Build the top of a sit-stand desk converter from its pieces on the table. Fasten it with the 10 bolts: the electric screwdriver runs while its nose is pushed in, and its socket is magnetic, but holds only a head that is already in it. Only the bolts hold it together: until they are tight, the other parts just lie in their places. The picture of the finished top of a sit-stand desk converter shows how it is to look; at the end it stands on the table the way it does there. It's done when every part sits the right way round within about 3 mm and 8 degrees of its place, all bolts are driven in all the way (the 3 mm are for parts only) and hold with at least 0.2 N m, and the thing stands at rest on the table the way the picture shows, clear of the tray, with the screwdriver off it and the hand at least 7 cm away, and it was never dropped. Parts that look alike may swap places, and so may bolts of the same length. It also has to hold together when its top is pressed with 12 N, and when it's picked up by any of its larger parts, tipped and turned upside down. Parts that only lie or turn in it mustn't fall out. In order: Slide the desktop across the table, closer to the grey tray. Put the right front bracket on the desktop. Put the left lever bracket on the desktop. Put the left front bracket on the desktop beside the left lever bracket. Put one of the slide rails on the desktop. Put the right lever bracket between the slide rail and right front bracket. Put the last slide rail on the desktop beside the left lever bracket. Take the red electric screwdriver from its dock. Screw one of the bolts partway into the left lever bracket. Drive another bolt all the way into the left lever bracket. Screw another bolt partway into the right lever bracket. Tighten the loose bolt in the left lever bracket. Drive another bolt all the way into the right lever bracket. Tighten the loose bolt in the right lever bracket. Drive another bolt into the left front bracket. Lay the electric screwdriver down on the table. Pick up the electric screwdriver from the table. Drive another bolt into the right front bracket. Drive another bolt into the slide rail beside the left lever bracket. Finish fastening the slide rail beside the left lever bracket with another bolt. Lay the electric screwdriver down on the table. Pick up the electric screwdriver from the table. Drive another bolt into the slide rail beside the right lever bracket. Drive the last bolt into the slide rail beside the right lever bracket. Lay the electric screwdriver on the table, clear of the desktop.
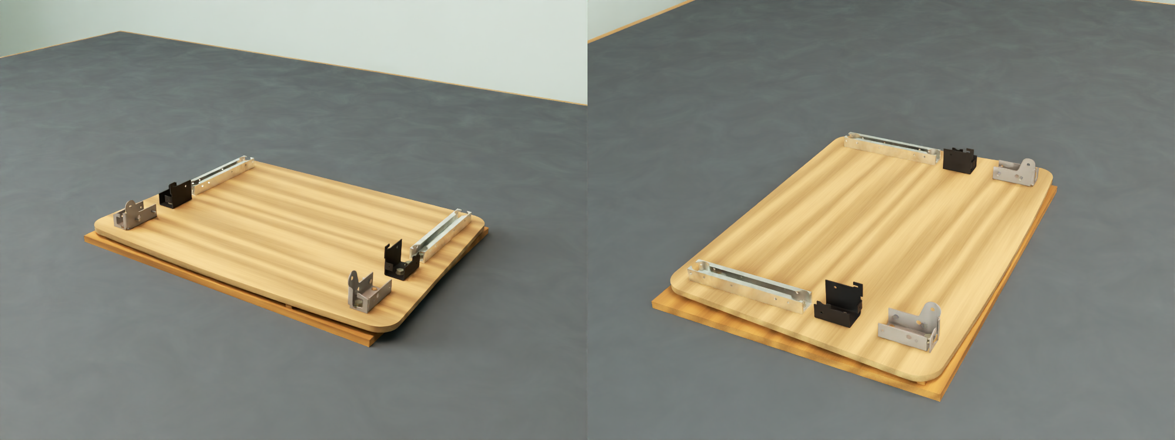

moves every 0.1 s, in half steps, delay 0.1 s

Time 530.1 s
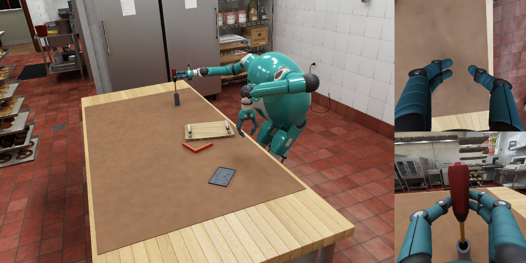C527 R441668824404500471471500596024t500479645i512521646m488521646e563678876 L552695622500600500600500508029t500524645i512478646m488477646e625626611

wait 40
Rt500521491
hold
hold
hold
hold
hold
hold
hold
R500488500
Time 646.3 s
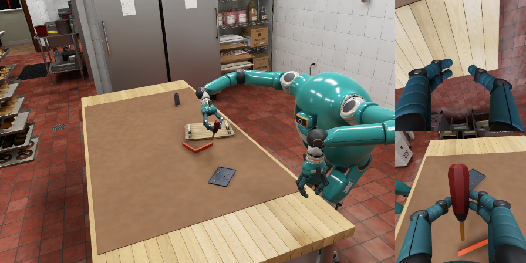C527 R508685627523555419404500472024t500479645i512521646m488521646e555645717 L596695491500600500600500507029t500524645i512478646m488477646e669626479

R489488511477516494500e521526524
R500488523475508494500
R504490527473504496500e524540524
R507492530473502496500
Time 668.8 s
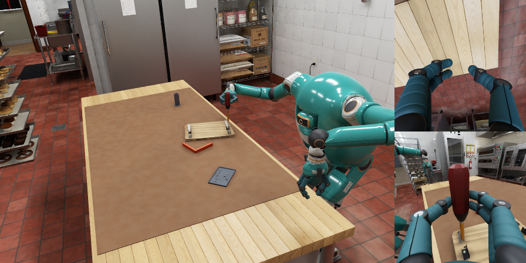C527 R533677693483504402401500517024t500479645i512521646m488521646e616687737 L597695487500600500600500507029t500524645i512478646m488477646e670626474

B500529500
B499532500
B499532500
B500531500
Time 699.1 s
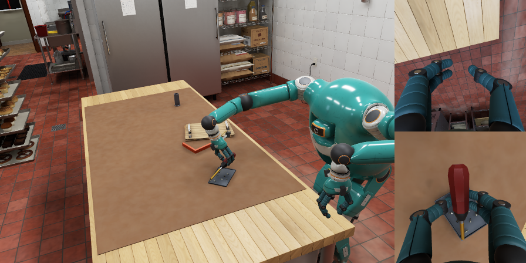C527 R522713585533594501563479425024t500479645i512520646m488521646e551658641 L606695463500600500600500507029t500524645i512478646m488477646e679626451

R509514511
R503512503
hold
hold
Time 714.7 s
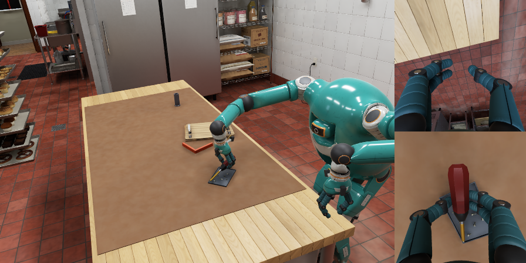C527 R520716583516597520570503428024t500479645i512520646m488521646e551657635 L606695463500600500600500507029t500524645i512478646m488477646e679626451

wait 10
R501500501
R507500504
R510500507509496506500
R511498506518492515500
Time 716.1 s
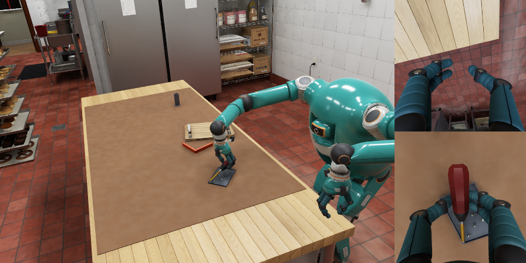C527 R521717584515597521570504428024t500479645i512521646m488521646e551657636 L606695463500600500600500507029t500524645i512478646m488477646e679626451

R513496504524490521500e497476486
R513496507526490520500e497466483
R509498506518494513500
hold
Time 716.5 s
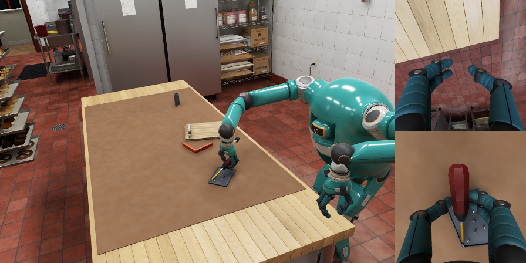C527 R523716586500593538572526436024t500479645i512521646m488521646e550652633 L606695463500600500600500507029t500524645i512478646m488477646e679626451

hold
R500498500500500500500
hold
hold
hold
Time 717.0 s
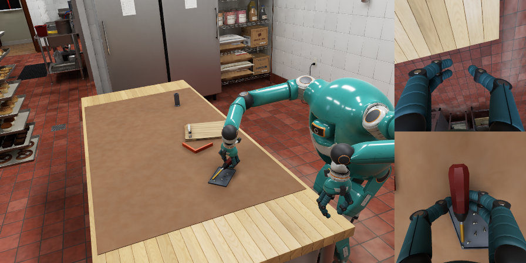C527 R523716586499592539572528437024t500479645i512521646m488521646e550652633 L606695463500600500600500507029t500524645i512478646m488477646e679626451

hold
hold
hold
hold
hold
hold
R500498500
hold
hold
hold
hold
hold
hold
hold
hold
hold
hold
hold
hold
hold
hold
Ri500482493
hold
Rm500482493
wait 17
R499498499
R494498494
R493498493
R493498493
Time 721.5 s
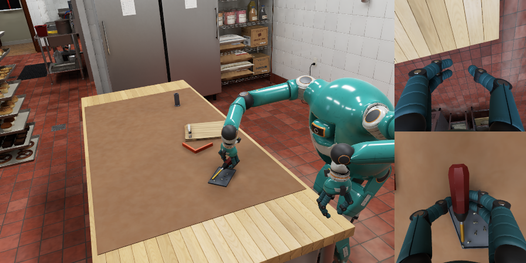C527 R522716585499592539572528437024t500479645i512521646m488521646e550652631 L606695463500600500600500507029t500524645i512478646m488477646e679626451

R491498494
R490498496
R490498496
R493500496
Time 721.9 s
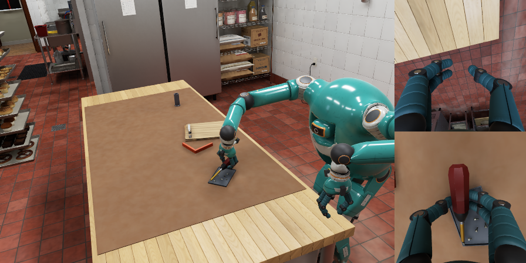C527 R521716584499592539572528437024t500479645i512521646m488521646e551652629 L606695463500600500600500507029t500524645i512478646m488477646e679626451

R497500497
R500498497
R500498497
R497498497
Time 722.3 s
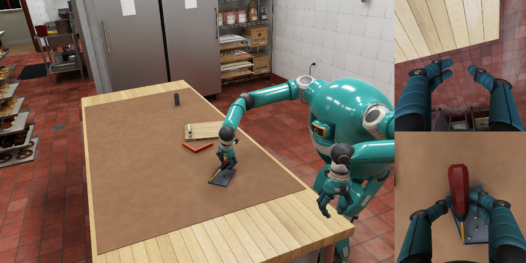C527 R520716583499592539573528437024t500479645i512521646m488521646e551652629 L606695463500600500600500507029t500524645i512478646m488477646e679626451

R497498497
R499498496
hold
R500498500
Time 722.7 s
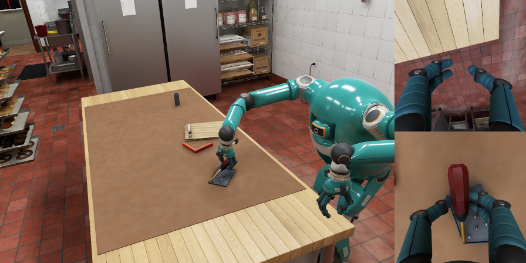C527 R520716583499592539573528437024t500479645i512521646m488521646e551652628 L606695463500600500600500507029t500524645i512478646m488477646e679626451

hold
hold
hold
hold
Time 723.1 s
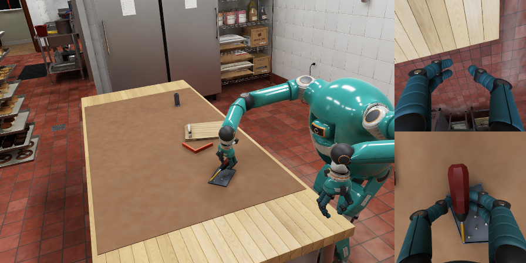C527 R520716583499592539573528437024t500479645i512520646m488521646e551652628 L606695463500600500600500507029t500524645i512478646m488477646e679626451

hold
hold
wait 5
R501500501
R506502503
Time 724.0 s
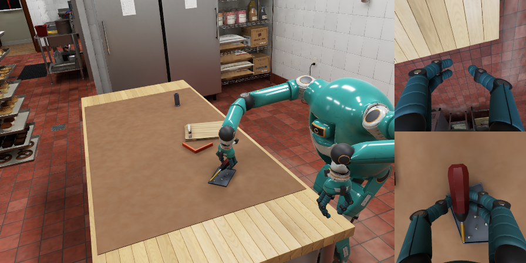C527 R520716583499592539573528437024t500479645i512520646m488521646e551652628 L606695463500600500600500507029t500524645i512478646m488477646e679626451

R509500506506498506500
R511498506513496510500e499482493
R514498506517494514500e499472484
R514498506518492515500e501472482
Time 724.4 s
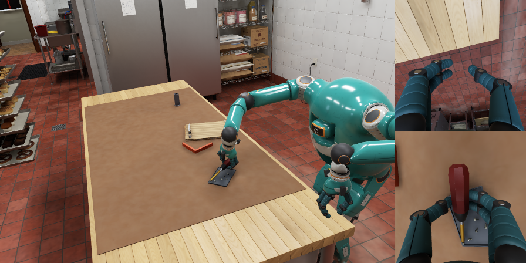C527 R522716584493589544572535440024t500479645i512521646m488521646e550649627 L606695463500600500600500507029t500524645i512478646m488477646e679626451

R510498507514494511500
hold
R501500501
hold
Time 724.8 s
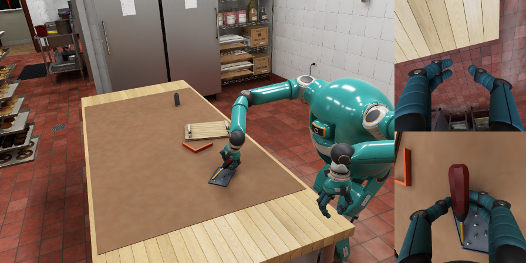C527 R523716586485585551571545446024t500479645i512521646m488521646e551648626 L606695463500600500600500507029t500524645i512478646m488477646e679626451

hold
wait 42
R499498496
R496498490
R494498489
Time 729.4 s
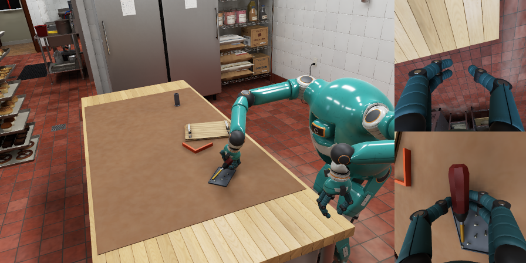C527 R523716585486585551572544446024t500479645i512521646m488521646e551648625 L606695463500600500600500507029t500524645i512478646m488477646e679626451

R493498490
R493498493
R494498494
hold
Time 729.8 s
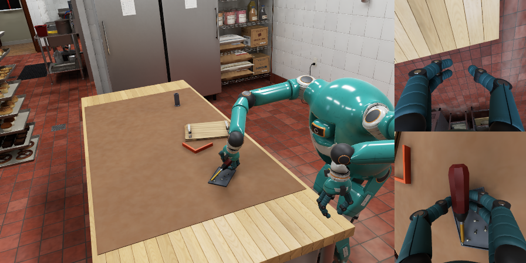C527 R521716583486585551572544446024t500479645i512521646m488521646e551648623 L606695463500600500600500507029t500524645i512478646m488477646e679626451

Rm500483494
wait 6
R499500499
hold
R500500497
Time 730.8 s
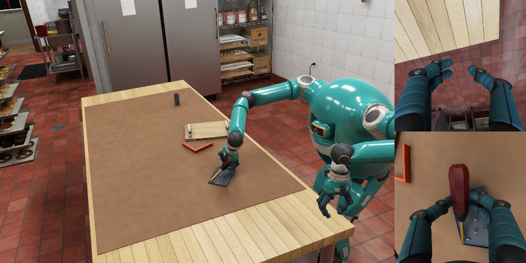C527 R521716583486585551571544446024t500479645i512521646m488521646e551648622 L606695463500600500600500507029t500524645i512478646m488477646e679626451

R500498497
R497498497
hold
R497500497
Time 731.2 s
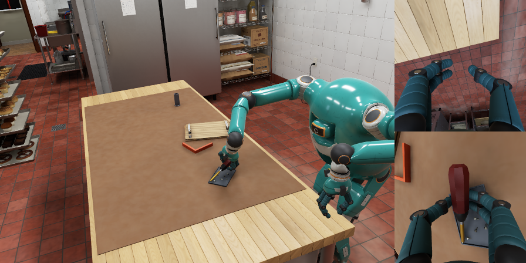C527 R521716583486585551571544446024t500479645i512521646m488521646e552648622 L606695463500600500600500507029t500524645i512478646m488477646e679626451

hold
R500498500
hold
hold
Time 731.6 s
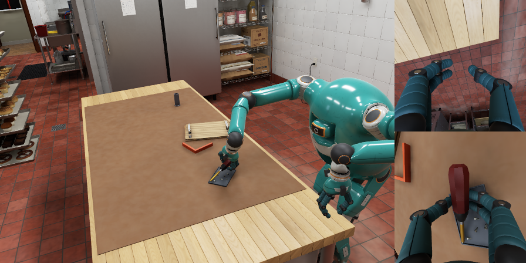C527 R521716583486585551572544446024t500479645i512521646m488521646e552648622 L606695463500600500600500507029t500524645i512478646m488477646e679626451

hold
hold
hold
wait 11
R497500500
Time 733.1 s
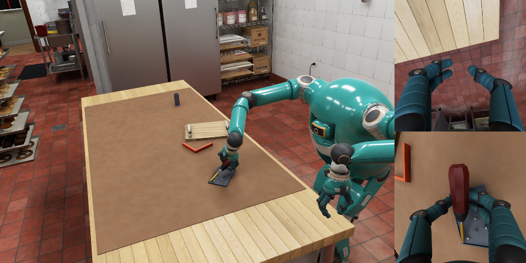C527 R521716583486585551571544446024t500479645i512521646m488521646e552648622 L606695463500600500600500507029t500524645i512478646m488477646e679626451

Ri500481492
R497500500
R499500501
R504500504
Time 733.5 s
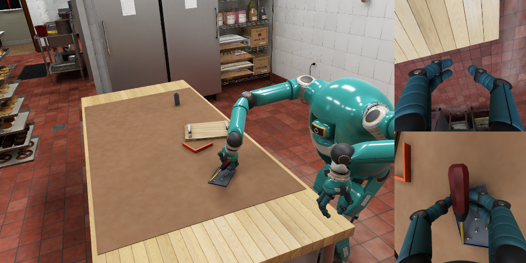C527 R520716583486585551572544446024t500479645i512520646m488521646e552648622 L606695463500600500600500507029t500524645i512478646m488477646e679626451

R507498507493504493500
R507496510482508482500
R507496513476512476500
R509498514474512475500
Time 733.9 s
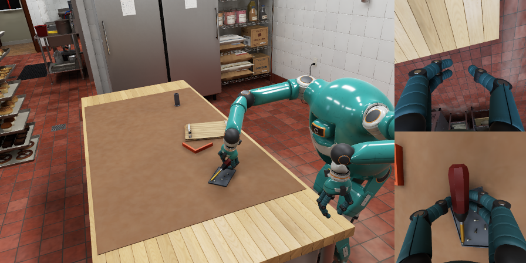C527 R522716585498591541572530438024t500479645i512520646m488521646e550648629 L606695463500600500600500507029t500524645i512478646m488477646e679626451

R504498510474512475500
R499498507474512475500
R496498504473512473500
R497498503473510473500
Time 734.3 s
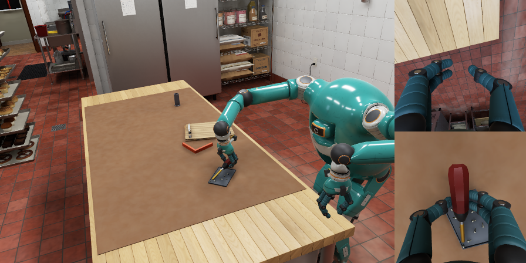C527 R523716586519596522570502428024t500479645i512520646m488521646e550651637 L606695463500600500600500507029t500524645i512478646m488477646e679626451

R497498503474510475500
R497498503474512475500
R496500504474512475500
R496500504474512475500
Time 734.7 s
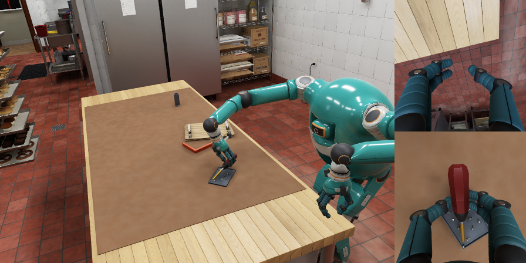C527 R522716586538592500561475425024t500479645i512520646m488521646e550655641 L606695463500600500600500507029t500524645i512478646m488477646e679626451

R497500503483508483500i500482493
R499500501493502493500
R501498499499500499500
hold
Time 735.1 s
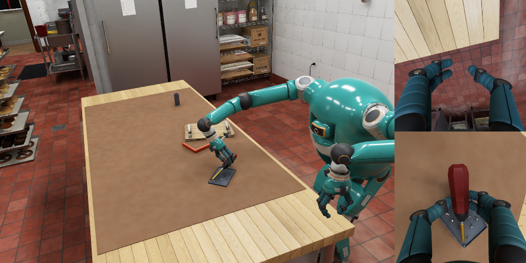C527 R522716586545589491556464425024t500479645i512520646m488520646e551657642 L606695463500600500600500507029t500524645i512478646m488477646e679626451

hold
hold
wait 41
R497498500
R493498496
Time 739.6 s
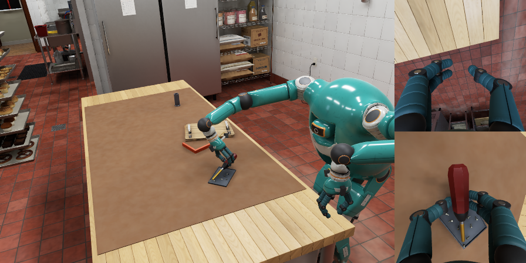C527 R522716586545589491556464425024t500479645i512520646m488520646e551657642 L606695463500600500600500507029t500524645i512478646m488477646e679626451

R491498494
R490498496
R489498497
R492498497
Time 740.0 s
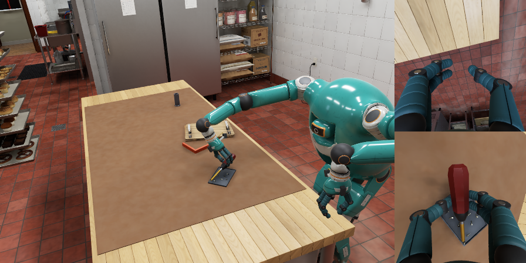C527 R520716585545589491556464425024t500479645i512520646m488521646e550656638 L606695463500600500600500507029t500524645i512478646m488477646e679626451

R496498496
R496498496
hold
R497500497
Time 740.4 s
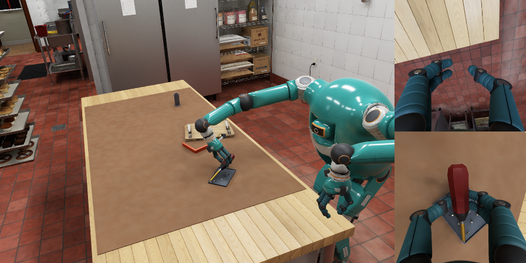C527 R519716584545589492556464425024t500479645i512520646m488521646e551656636 L606695463500600500600500507029t500524645i512478646m488477646e679626451

hold
R499498496
hold
R497498497
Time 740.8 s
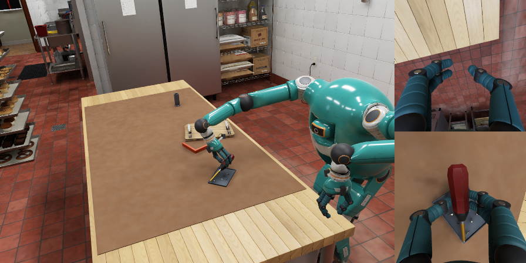C527 R519716584545589492556464425024t500479645i512520646m488521646e551656635 L606695463500600500600500507029t500524645i512478646m488477646e679626451

hold
R499500499
R499500499
R499498496
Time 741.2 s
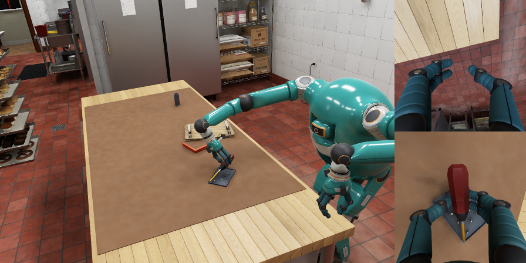C527 R519716583545589492556464425024t500479645i512520646m488521646e551656634 L606695463500600500600500507029t500524645i512478646m488477646e679626451

hold
R499500501
R499500501
hold
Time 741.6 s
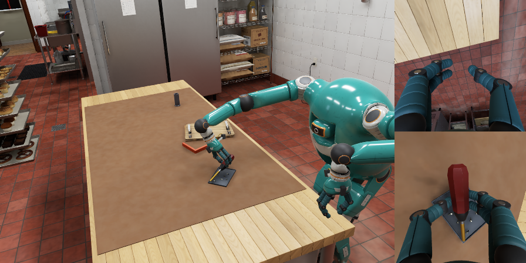C527 R519716583545589492556464425024t500479645i512520646m488521646e551656634 L606695463500600500600500507029t500524645i512478646m488477646e679626451

hold
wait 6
R503500503
R507500504
R510498507
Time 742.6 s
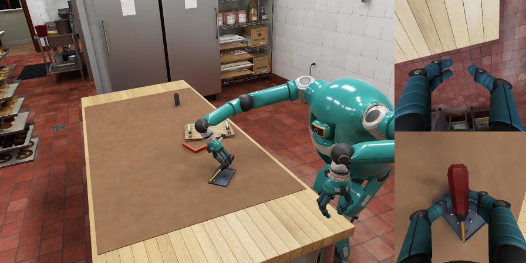C527 R519716584545589492556464425024t500479645i512520646m488521646e551656636 L606695463500600500600500507029t500524645i512478646m488477646e679626451

R511498508
R511498511
R511500511
hold
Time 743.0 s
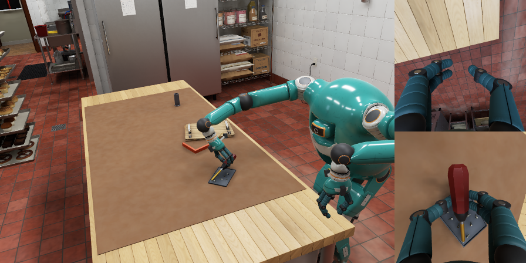C527 R522716586545589492556465425024t500479645i512520646m488521646e551657641 L606695463500600500600500507029t500524645i512478646m488477646e679626451

R501498501
hold
hold
hold
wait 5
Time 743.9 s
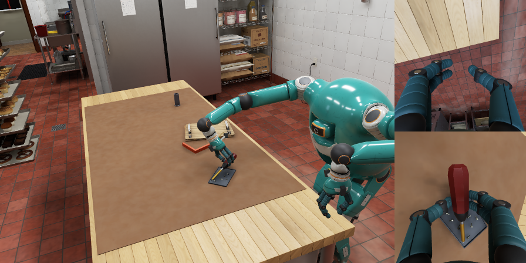C527 R522716586545589492556464425024t500479645i512520646m488521646e551657641 L606695463500600500600500507029t500524645i512478646m488477646e679626451

Rt500522491
hold
hold
hold
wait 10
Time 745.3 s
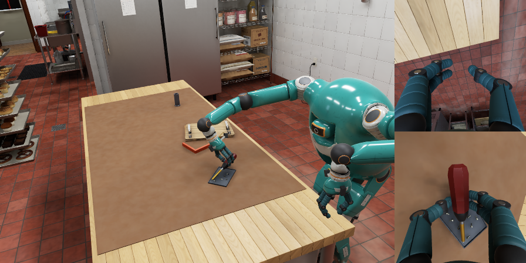C527 R522716586545589492556464425024t500479645i512520646m488521646e551657641 L606695463500600500600500507029t500524645i512478646m488477646e679626451

hold
hold
hold
hold
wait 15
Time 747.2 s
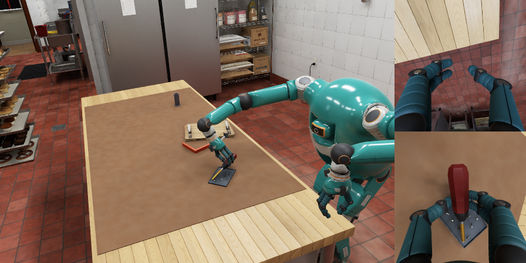C527 R522716586545589492556464425024t500479645i512520646m488521646e551657641 L606695463500600500600500507029t500524645i512478646m488477646e679626451

hold
hold
Ri500483493
R500484500
R500462500
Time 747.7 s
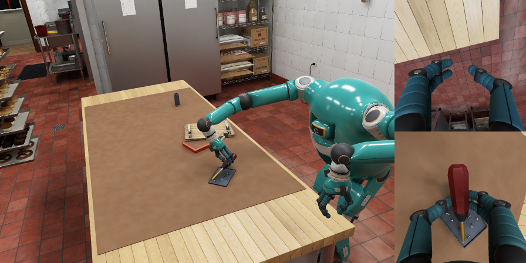C527 R522716586545589492556464425024t500479645i512520646m488521646e550657642 L606695463500600500600500507029t500524645i512478646m488477646e679626451

R509438506503508497500
R520424514507522493500
R537430525513540487500
R555448535517556480500e510482583
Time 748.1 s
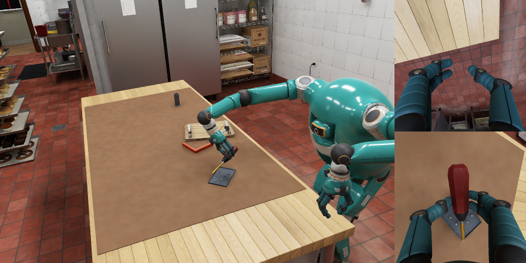C527 R525702588547588489546465418024t500479645i512520646m488521646e550651650 L606695463500600500600500507029t500524645i512478646m488477646e679626451

R565464536518566473500
R565468531515570467500
R560470522510568467500
R551470514506566469500e532488585
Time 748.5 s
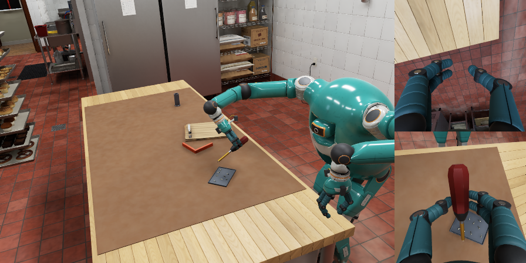C527 R539694595555579474494473404024t500479645i512520646m488521646e555650670 L606695463500600500600500507029t500524645i512478646m488477646e679626451

R540474505503560469500
R530478501500556472500
R520480500496552473500
R513482499493548476500
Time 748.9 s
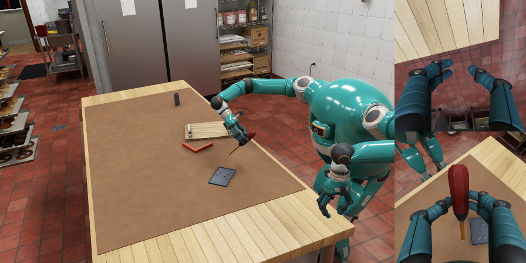C527 R547688595554568451449481416024t500479645i512520646m488521646e563648684 L606695463500600500600500507029t500524645i512478646m488477646e679626451

R504484499491546477500
R499486501491544480500i500483494e536482547
R494488503489542483500
R489488503487540485500
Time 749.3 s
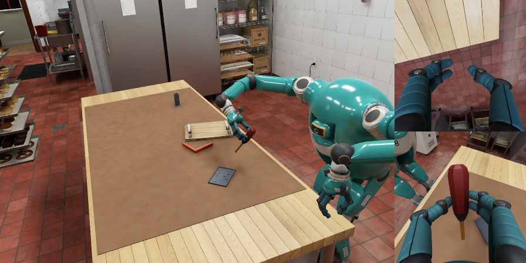C527 R548685595544556430421487440024t500479645i512520646m488521646e570644695 L606695463500600500600500507029t500524645i512478646m488477646e679626451

R483490506487540485500
R479490507486538486500
R476492513486536489500e536504532
R473492516484536490500e537514534
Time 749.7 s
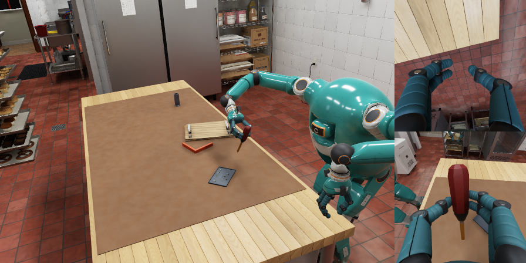C527 R544682595526544414406492467024t500479645i512520646m488521646e578643702 L606695463500600500600500507029t500524645i512478646m488477646e679626451

R470494519483536492500e537514531
R470494521484534493500e537516528
R466488528484534496500e540516528
R468500530483534494500
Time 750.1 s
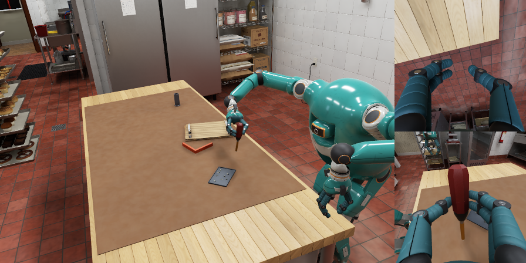C527 R536680600504533406400495494024t500479645i512520646m488521646e586647709 L606695463499600500600501507029t500524645i512478646m488477646e679626451

R465496533483532497500
R465494538483532500500
R465498544483532500500e551564522
R465498547483532500500e551572517
